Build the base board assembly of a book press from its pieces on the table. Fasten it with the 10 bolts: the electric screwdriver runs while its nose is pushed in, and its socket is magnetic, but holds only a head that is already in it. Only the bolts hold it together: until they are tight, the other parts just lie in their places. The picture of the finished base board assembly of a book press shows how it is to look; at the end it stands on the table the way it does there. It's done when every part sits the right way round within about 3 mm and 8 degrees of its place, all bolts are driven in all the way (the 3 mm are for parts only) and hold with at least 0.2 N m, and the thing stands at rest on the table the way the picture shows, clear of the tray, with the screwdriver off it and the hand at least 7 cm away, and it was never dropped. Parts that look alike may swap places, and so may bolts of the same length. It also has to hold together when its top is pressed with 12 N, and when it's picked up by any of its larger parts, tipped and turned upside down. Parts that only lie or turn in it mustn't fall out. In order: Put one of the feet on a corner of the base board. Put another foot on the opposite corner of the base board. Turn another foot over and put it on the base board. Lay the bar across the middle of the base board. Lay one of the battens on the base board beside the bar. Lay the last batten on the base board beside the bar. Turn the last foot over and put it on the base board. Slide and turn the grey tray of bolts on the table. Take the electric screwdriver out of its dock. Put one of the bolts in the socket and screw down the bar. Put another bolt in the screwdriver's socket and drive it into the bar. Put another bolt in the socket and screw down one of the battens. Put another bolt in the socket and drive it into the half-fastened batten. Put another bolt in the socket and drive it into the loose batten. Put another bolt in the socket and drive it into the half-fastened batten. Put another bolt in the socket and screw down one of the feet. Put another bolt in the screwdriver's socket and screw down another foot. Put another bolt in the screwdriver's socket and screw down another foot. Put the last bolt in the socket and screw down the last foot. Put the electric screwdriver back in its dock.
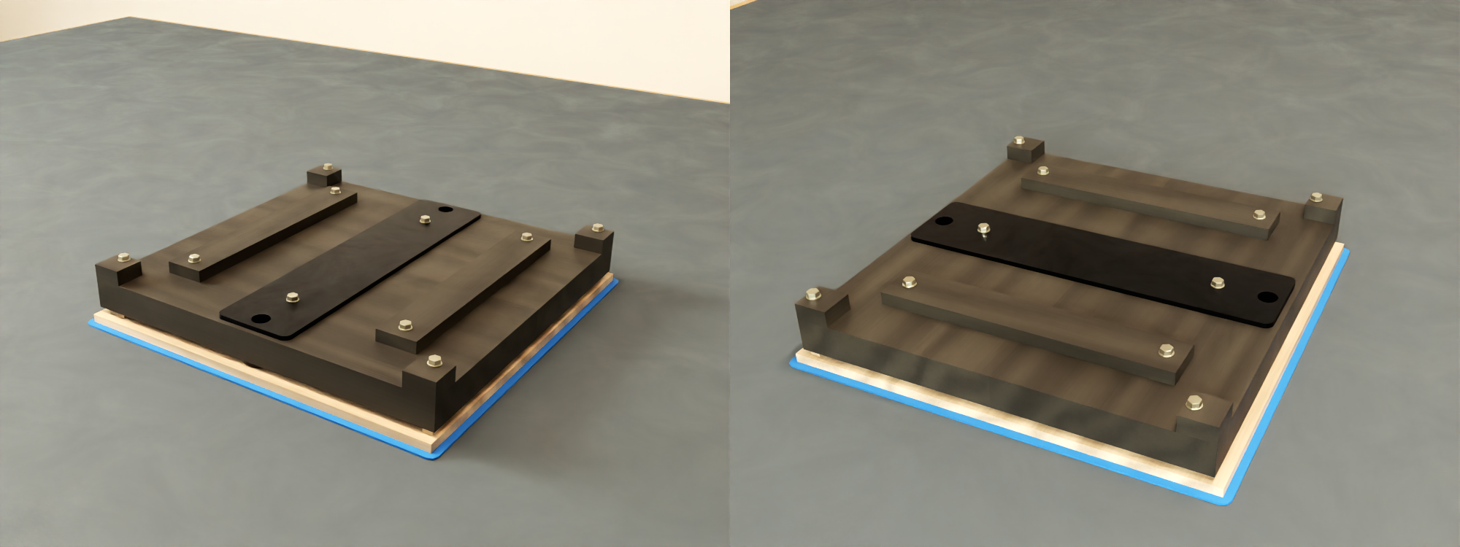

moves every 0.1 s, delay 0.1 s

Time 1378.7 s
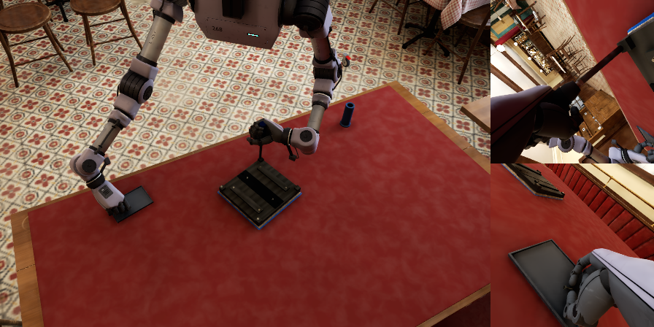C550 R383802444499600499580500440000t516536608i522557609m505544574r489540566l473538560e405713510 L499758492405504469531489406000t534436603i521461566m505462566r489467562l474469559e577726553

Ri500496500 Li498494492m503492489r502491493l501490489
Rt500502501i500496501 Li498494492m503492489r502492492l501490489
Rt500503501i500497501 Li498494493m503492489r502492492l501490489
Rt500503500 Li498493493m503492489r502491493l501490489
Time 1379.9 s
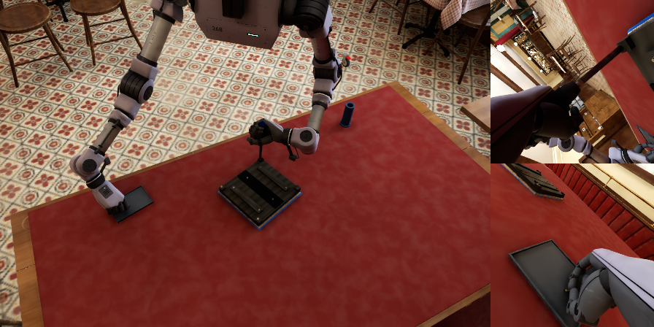C550 R383802444499600499580500440000t514541607i521550609m505544569r489540561l473538555e405713511 L499758492405504469531489406000t534436603i521461566m505462566r489467562l474469559e577726553

R501497501t503503498i500496497m500500499l500501499 Li498493493m503492489r502491493l501490489
Rt503501499i500498498m500500501r500500501l500500501 Li498494493m503492489r502491493l501490489
Rm500500502r500500502 Li498494492m503492489r502491493l501490489
Rm500500502r500500503l500500502 Li498494492m503492489r502491493l501490489
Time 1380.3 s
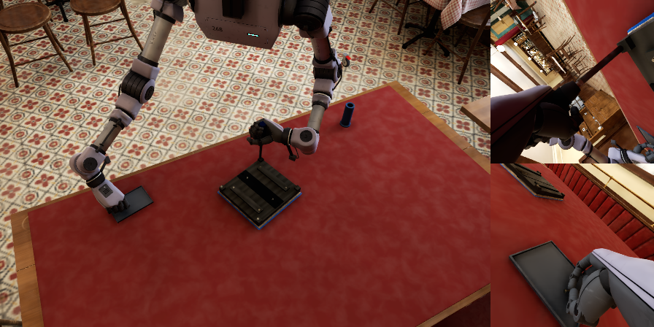C550 R383801445499600499580500440000t514540607i521550609m505544567r488541559l473539554e405715512 L499758492405504469531488406000t534436603i521461566m505462566r489467562l474469559e577726553

Rm500500502 Li498494492m503492489r502491493l501490489
Li498493493m503492489r502491493l501490489
Li498493493m503492490r502491493l501490490
Li498493493m503492490r502491493l501490490
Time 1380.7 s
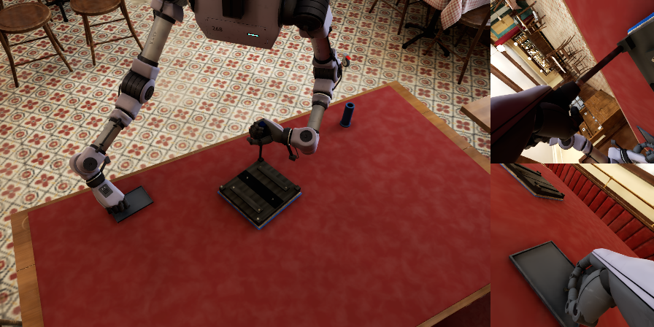C550 R383801445499600499580500440000t515539607i521550609m505544570r489541562l473538556e405715512 L499758492405504469531489406000t534436603i521461566m505462566r489467562l474469559e577726553

Li498494492m503492489r502492492l501490489
Li498494492m503493489r502492492l501490489
R500499500 L501500501i498494492m503493489r502492492l501490489
R500496500 L501496501i498494493m503492489r502491493l501490489
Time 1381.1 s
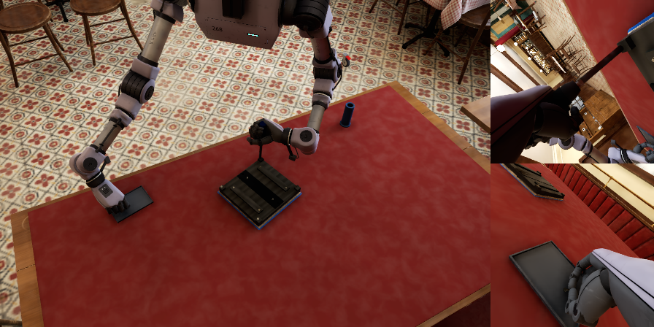C550 R383801445499600499580500440000t515539607i521550609m505544570r489541562l473539556e405715512 L499758492405504469531489406000t534436603i521461566m505462567r489467562l474469559e577726553

R500493500 L502491501i498493493m503492489r502491493l501490489
R501490500 L501488501i498493493m503492489r502491493l501490489
R501485500 L499482497i498494493m503492489r502492492l501490489
R500479500 L496476492499500502500i498494492m503492489r502492492l501490489
